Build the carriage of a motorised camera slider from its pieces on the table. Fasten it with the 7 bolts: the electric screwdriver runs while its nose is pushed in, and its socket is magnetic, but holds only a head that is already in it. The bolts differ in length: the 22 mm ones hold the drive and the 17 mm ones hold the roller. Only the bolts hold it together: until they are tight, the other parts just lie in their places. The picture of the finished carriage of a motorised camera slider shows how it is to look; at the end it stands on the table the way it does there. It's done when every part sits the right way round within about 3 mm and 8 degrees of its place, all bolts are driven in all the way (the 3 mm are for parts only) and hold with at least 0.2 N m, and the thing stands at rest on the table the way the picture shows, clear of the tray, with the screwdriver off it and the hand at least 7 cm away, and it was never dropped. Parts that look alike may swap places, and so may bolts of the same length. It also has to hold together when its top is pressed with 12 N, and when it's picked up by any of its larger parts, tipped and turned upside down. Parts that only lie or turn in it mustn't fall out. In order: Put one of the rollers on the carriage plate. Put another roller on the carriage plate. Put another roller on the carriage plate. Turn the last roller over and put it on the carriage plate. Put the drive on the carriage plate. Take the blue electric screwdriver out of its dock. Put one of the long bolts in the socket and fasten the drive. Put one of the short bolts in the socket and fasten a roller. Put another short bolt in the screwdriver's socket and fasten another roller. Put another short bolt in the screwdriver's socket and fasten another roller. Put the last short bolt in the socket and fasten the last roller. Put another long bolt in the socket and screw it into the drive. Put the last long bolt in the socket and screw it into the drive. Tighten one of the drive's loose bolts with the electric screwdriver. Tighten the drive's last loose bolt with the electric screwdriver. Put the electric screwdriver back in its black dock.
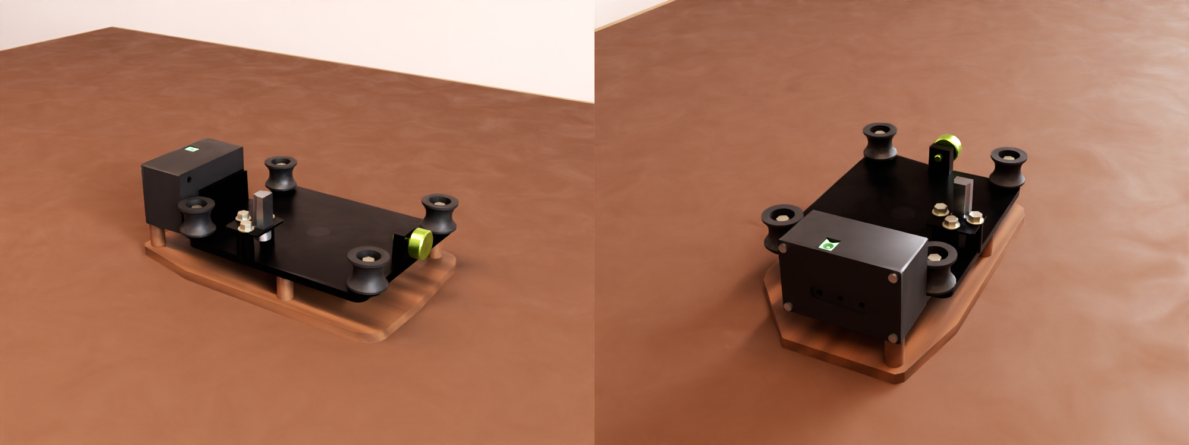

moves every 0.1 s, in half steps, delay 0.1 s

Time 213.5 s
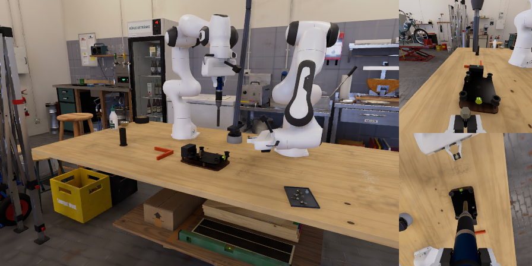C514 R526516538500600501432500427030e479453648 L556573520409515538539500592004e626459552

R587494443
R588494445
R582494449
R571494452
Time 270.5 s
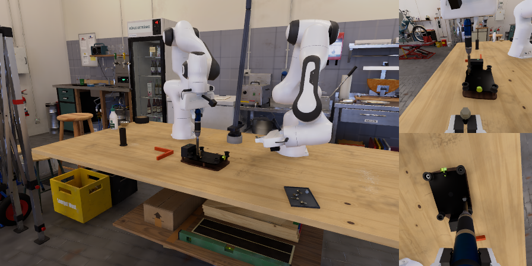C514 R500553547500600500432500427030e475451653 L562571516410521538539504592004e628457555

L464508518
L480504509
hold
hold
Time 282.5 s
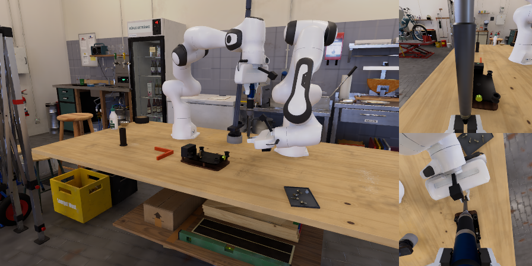C514 R556522519500600500432500426030e490475619 L556573520410520538539500592004e625458554

R500510500
hold
R500510500
R500510500
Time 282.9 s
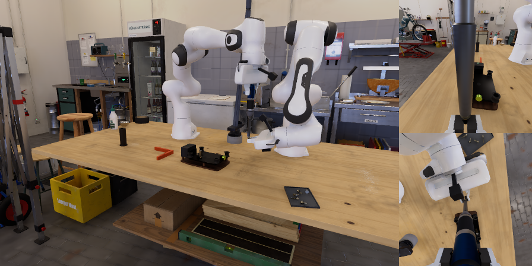C514 R556523519500600500433500426030e490475619 L556573520410520538539500592004e625458554

R500510500500502500500
hold
hold
hold
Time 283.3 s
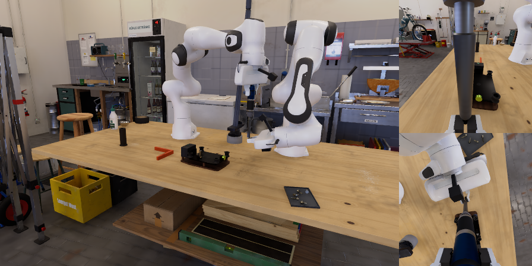C514 R556523519500600500432500427030e489475619 L556573520410520538539500592003e625458554

hold
hold
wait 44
L500498500500500500515
L500498500500500500512
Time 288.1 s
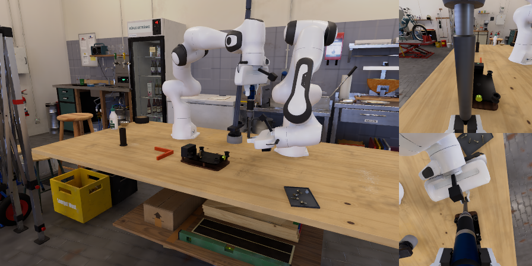C514 R556524519500600500432500427030e489475619 L556573520410520538539500592004e625458554

hold
hold
R500498500 L506500498
R497478503 L518498492
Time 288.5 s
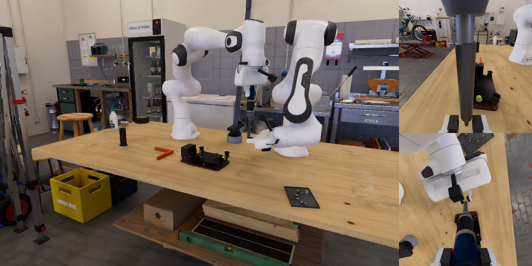C514 R556525519500600501432500427030e489475619 L556572520410520538539500592016e625458555

R492472515 L534498481501498497500
R478490543 L549502462500498485500
R465520570 L553514443498498473500
R455534583 L550528426495496458500
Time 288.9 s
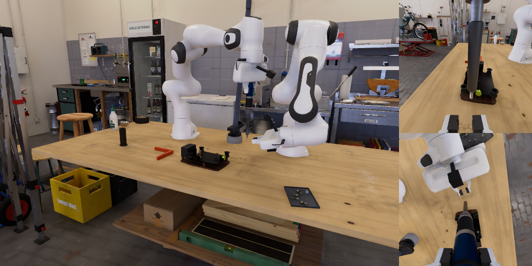C514 R554522523500600500432500427030e487471623 L562573516410523537538498592016e627457555

R452538586 L543540417496494447493
R452538586 L539542412495490443500
R456542585 L540542414492488442500
R458542580 L542542413490488442500
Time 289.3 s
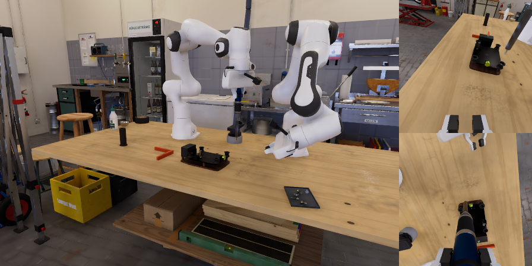C514 R544530541501600500432500427030e481457641 L572579499422552533532488594016e627458554

R463544568 L544542413488488443500
R478550545 L546542412483490445500
R490554520 L545538410479494446500
R495546506 L543538411477496446500
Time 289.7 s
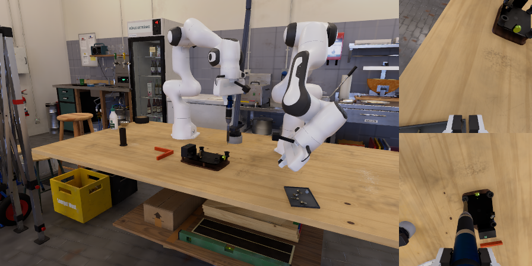C514 R537539554500600500432500427030e481451654 L582588481446581523519484597008e624461550

R500530500 L544540413476498449500
R502514499 L544540415476500449500
L542540420479500452500
L530540434482500462500
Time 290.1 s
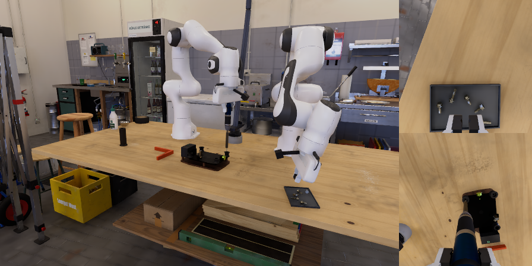C514 R537547555500600500432500427030e481452652 L592596463479597510513493599008e617467543

L519542454485502473500
L507540477491502484500
L500532492
L497518499
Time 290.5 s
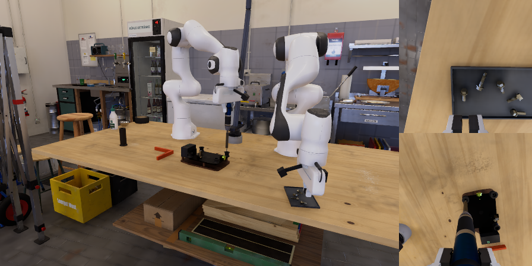C514 R537547555500600500432500427030e481452652 L597603453499600501513499599008e610474538

hold
hold
hold
hold
hold
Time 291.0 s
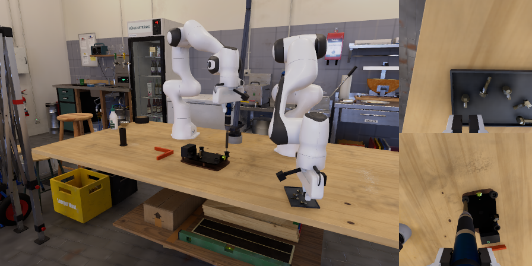C514 R537547555500600500432500427030e481452652 L597606453500600500513500599008e609476537

hold
hold
hold
hold
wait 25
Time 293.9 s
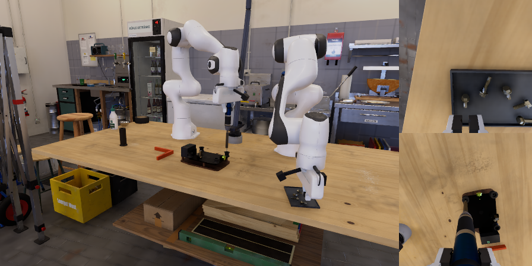C514 R537547555500600500432500427030e481452652 L597606453500600500513500599008e609476537

hold
hold
hold
hold
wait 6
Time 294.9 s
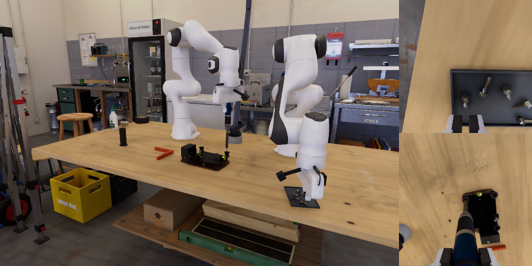C514 R537547555500600500432500427030e481452652 L597606453500600500513500599008e609476537

hold
hold
hold
hold
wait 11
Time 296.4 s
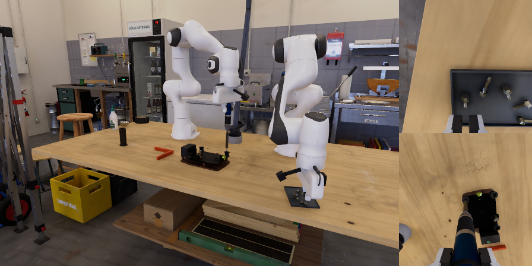C514 R537547555500600500432500427030e481452652 L597606453500600500513500599008e609476537

hold
hold
hold
hold
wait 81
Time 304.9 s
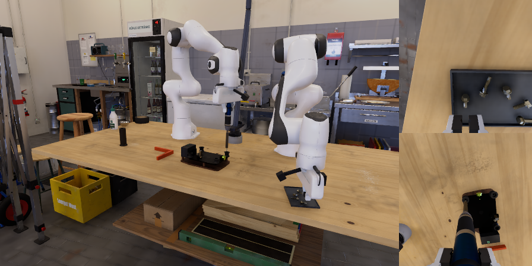C514 R537547555500600500432500427030e481452652 L597606453500600500513500599008e609476537

hold
hold
hold
hold
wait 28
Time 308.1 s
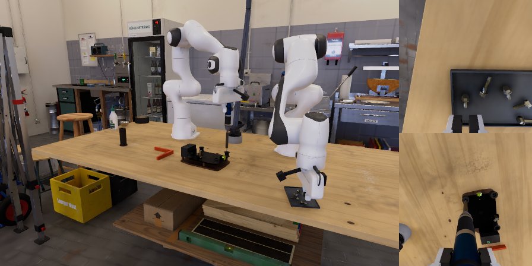C514 R537547555500600500432500427030e481452652 L597606453500600500513500599008e609476537

hold
hold
hold
hold
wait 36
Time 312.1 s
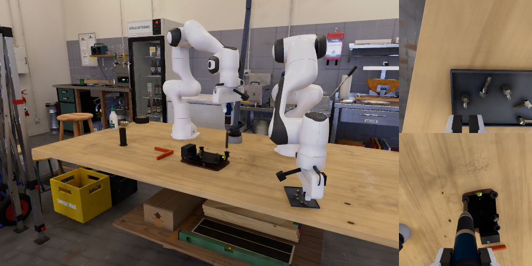C514 R537547555500600500432500427030e481452652 L597606453500600500513500599008e609476537

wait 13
R500502500 L500504500
R501510497 L500510500
R503514497 L500516500
R503510497 L499516498
R502504499 L499516498
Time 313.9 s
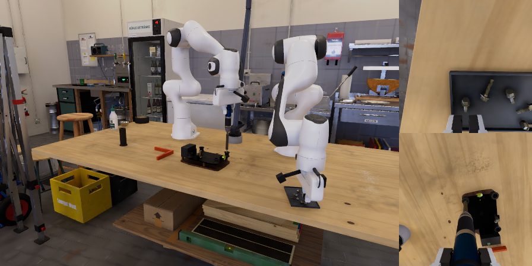C514 R537549555500600500432500427030e481453650 L597608453500600500513500599008e608477536

R500502500 L499512498
R498504501 L500510500
L500508500
R500502500 L501508502
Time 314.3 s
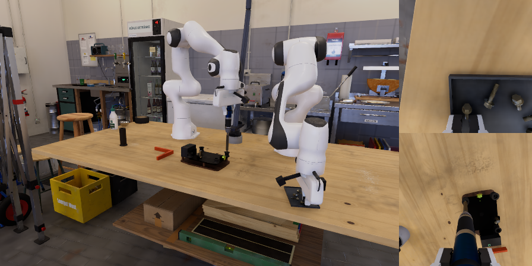C514 R537550555500600500432500427030e481453649 L597610452500600500513500599008e608479534

hold
R500500500 L501502502
L500502500
L500504500
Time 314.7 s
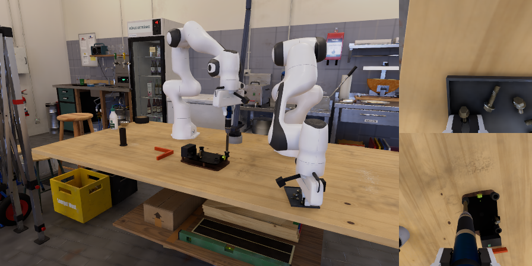C514 R537551555500600500432500427030e481453649 L597611453500600500513500599008e608479534

hold
L500500500
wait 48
R500500500
R500504500
R498506501
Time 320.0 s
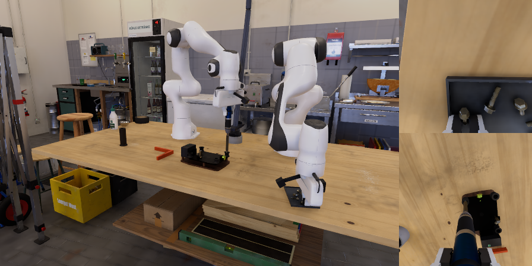C514 R537551555500600500432500427030e481453649 L597612453500600500513500599008e608479534

R498504501
R500502500
R500502500
R500502500
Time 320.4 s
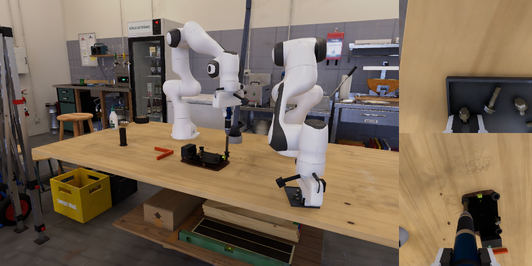C514 R537552555500600500432500427030e480453649 L597612453500600500513500599008e608479534

hold
R500500500
R500500500
hold
R500500500
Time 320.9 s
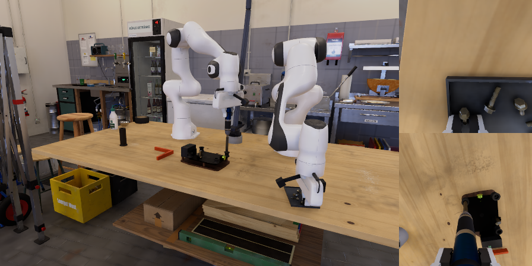C514 R537553555500600500432500427030e480453648 L597612453500600500513500599008e608479534

hold
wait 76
L500500500500500500492
hold
hold
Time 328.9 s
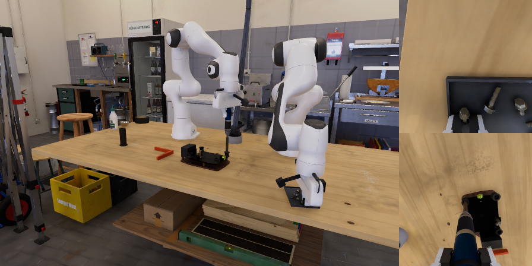C514 R537553555500600500432500427030e480453648 L597612453500600500513500599008e608479534

hold
R500500500 L500494500
R500502500 L501478502
R500504500 L498458507501500504500
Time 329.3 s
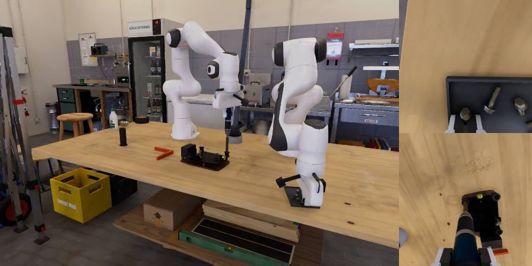C514 R537553555500600500432500427030e480453648 L597612453500600500513500599004e608479534

R500508500 L490438520506502511500
R500510500 L481432540509504520500
L467438563515508535500
R499508503 L457454583521510548500
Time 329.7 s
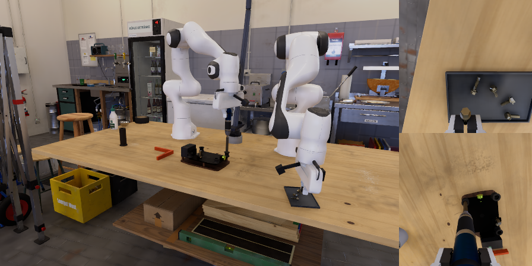C514 R537553554500600500432500427030e480454648 L595600457493600502514499599004e612471540

L454458592521510554500
L454458594520510557500
L454458592521510559500
L454460592521510559500
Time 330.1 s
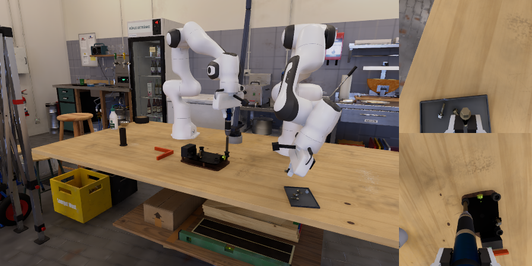C514 R537553555500600500432500427030e480454648 L585591475459590516523493597004e622462548

R501508502 L454458592520510557500
L454454592518508557500
R500508500 L456454594519508559500
L458454593517506560500
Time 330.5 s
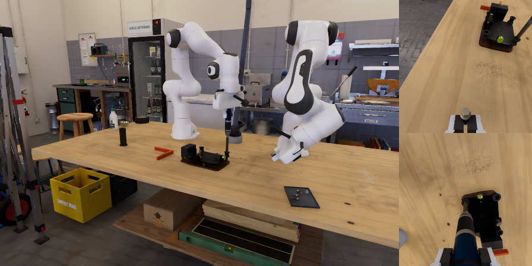C514 R537554555500600500432500427030e480454648 L577583492433568528532493595004e627458554

L457456591517506560500
L453462584514504552500
R501508502 L446478567510502537500
L442492548507502521500
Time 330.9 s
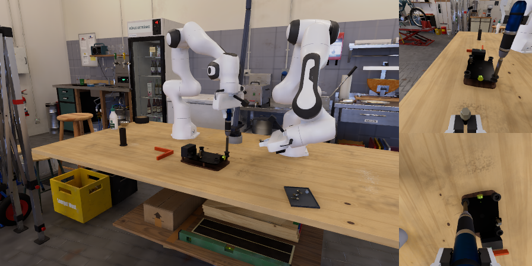C514 R537554555500600500432500427030e480454647 L566574513412529537538499593004e628457556

L453502530
L467506517501500504500
R498508501
L494502502
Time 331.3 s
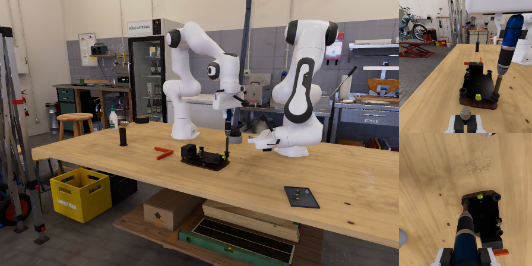C514 R537554555500600500432500427030e480454647 L556573520410520538539500592004e626458554

hold
L500500500
R499508503
hold
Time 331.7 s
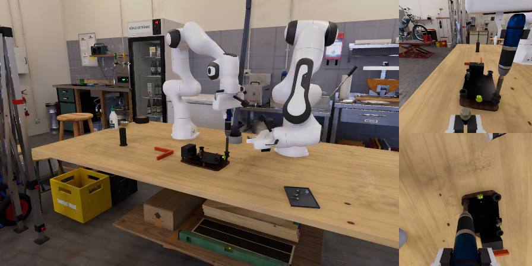C514 R537554555500600500432500427030e480454647 L555573520409520538538500592004e626458554

hold
R500506500
hold
hold
